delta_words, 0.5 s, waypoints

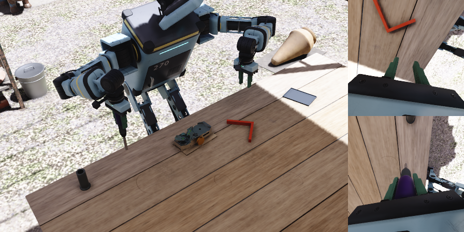R -300 1019 1269, 0 100 0, -70 0 72, 36. L 256 1106 1627, 0 100 0, -69 0 72, 39. Base. Camera 1288, -5 62 78, 100 8 0

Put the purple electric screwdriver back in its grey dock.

R left 178 up 1 near 79 tipaway 0 close 10 L right 0
